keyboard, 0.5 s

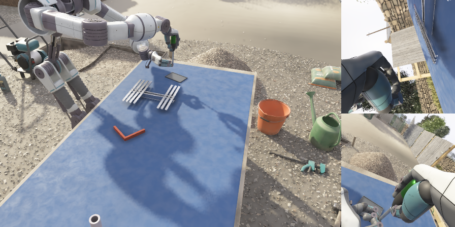R 25 680 1689, 12 98 14, 56 -19 81, 20, tips 22 37 153, 34 76 154, 9 79 154. L 34 808 1689, 98 17 -4, -1 28 96, 0, tips 24 -50 133, 28 -65 135, 9 -54 84. Base. Camera 968, 1 59 81, 100 -2 0

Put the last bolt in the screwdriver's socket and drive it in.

R> r1 s1 q17 x15
